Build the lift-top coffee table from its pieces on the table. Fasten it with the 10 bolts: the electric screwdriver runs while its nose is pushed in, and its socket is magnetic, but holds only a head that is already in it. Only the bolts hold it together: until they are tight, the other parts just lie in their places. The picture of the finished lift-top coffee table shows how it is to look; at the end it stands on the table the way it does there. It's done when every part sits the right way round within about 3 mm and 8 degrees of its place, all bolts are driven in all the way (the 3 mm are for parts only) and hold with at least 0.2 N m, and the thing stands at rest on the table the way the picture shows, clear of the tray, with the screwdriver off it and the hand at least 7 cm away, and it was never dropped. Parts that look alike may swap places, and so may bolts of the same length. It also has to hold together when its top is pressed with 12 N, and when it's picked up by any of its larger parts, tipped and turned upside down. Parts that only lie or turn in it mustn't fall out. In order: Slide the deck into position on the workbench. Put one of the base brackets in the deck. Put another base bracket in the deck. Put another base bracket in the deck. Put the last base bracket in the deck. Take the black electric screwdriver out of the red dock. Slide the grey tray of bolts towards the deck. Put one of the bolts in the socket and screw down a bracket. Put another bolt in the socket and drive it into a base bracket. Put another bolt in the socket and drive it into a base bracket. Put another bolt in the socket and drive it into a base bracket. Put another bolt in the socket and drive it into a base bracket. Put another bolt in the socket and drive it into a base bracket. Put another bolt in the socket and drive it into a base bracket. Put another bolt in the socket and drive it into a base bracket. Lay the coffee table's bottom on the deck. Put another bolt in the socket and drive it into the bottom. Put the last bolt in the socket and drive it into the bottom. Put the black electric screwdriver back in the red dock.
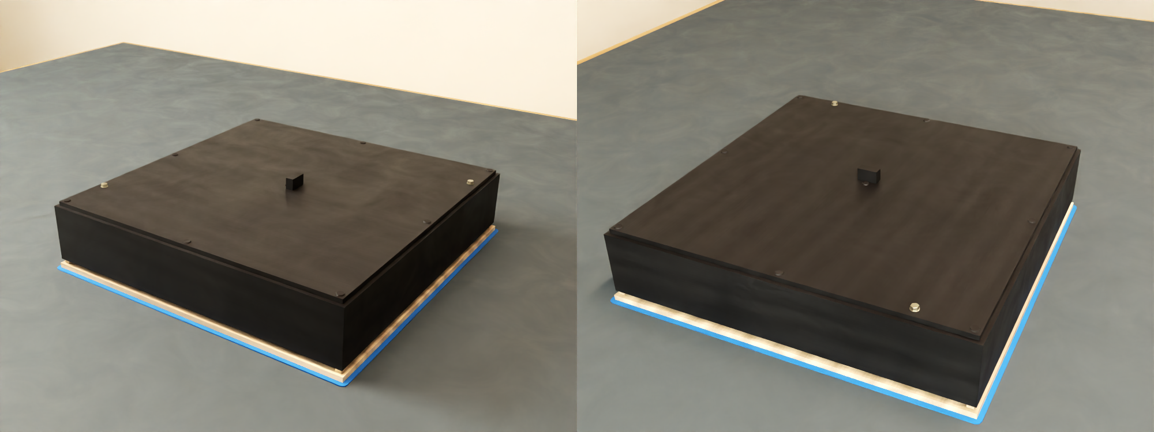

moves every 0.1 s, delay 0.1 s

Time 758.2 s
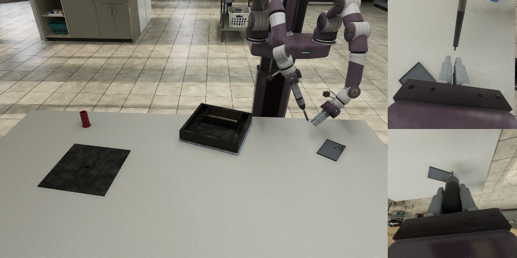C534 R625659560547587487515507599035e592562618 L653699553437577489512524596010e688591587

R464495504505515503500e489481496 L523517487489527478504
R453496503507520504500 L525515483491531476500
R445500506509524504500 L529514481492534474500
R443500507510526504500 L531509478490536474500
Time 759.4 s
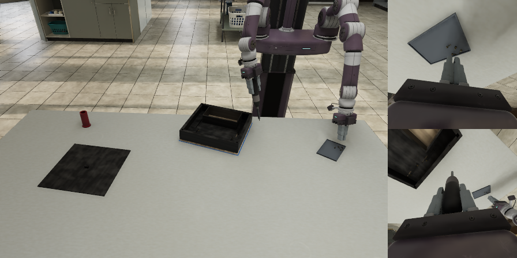C534 R572659568523596485584488553035e575550618 L680707531503595468599503517004e680590583

R448496516507526503500 L503504497490503496500
R447496518507526504500 L501504499495500498500
R448497518506526504500
R450496519505525504500 L501501501499500500500
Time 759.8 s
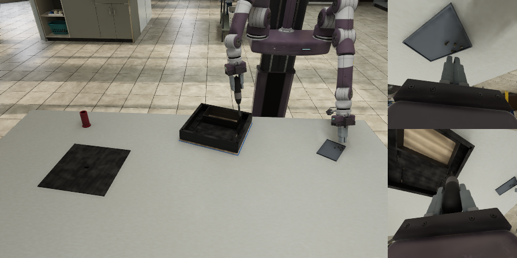C534 R551658574514598488598489519035e567549620 L681709529506590457599500513004e680601596

R450495521505525504500
R449494523505525504500e483502507
R450494523506526504500
R452495524506525503500 L500499501
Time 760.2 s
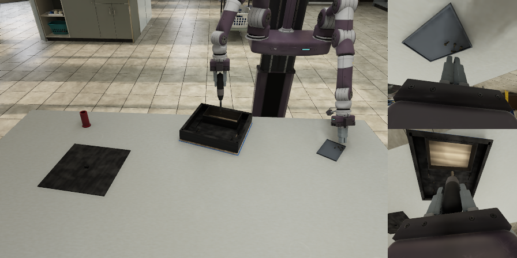C534 R530657583505599491598493483035e559549623 L681709529506590456599500513004e680602597

R456496523506522503500
R464500520506518503500
R475505514504513502500
R486507509502508501500
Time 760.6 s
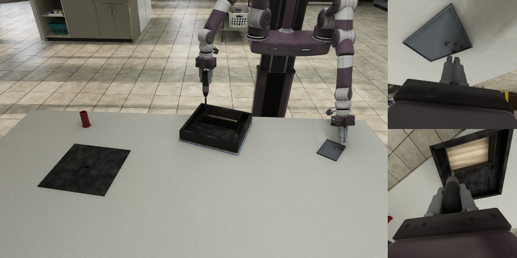C534 R513657591501600499589499455035e551551625 L681709529506590456599500513004e680602597

R495507505
R500504502500501501500
R501501501
hold
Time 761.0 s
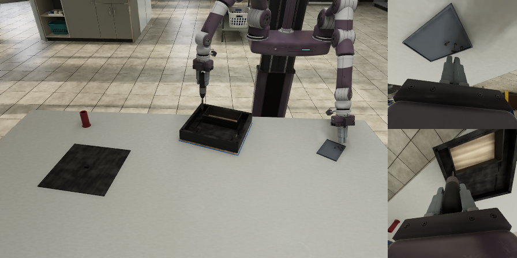C534 R510660592500600500587500450035e548553624 L681709529506590456599500513004e680602597

hold
hold
hold
hold
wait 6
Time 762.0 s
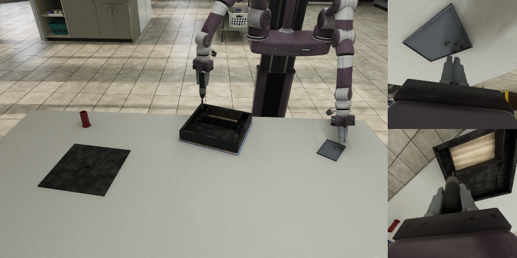C534 R510660592500600500587500450035e548554624 L681709529506590456599500513004e680602597

hold
hold
hold
hold
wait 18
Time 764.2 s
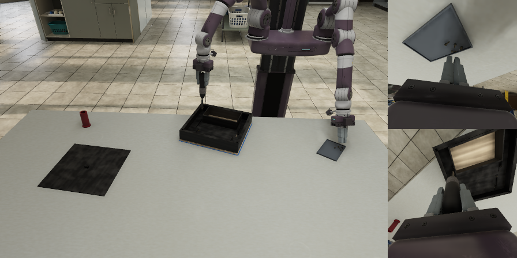C534 R510660592500600500587500450035e548554624 L681709529506590456599500513004e680602597

hold
hold
hold
hold
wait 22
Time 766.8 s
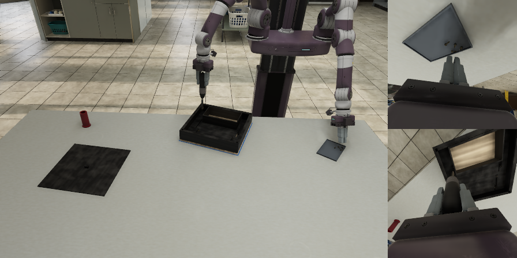C534 R510660592500600500587500450035e548554624 L681709529506590456599500513004e680602597

hold
hold
hold
hold
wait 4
